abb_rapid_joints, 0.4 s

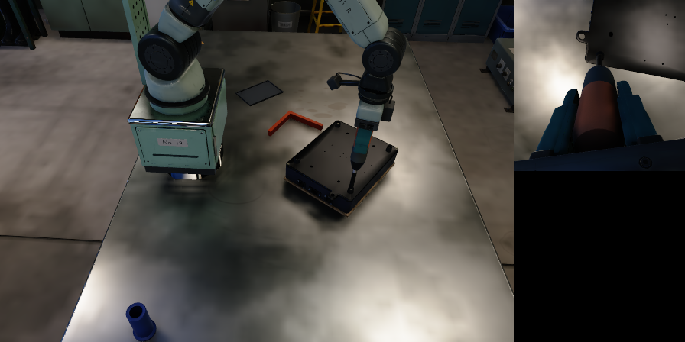R joints 12 32 -5 105 3 43 -4, 455 -167 233, -1 -1 -100, 26 96 -1, 37. Camera 266 -872 831, -5 70 -71, 100 7 -1
MoveAbsJ [12.4,32.5,-5.2,104.8,2.8,42.8,-3.7], vmax, fine, tool0;
g_MoveTo 36.9;

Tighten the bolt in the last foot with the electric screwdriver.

MoveAbsJ [12.3,30.1,-5.5,103.6,2.6,46.2,-3.6], vmax, fine, tool0;
g_MoveTo 0.0;
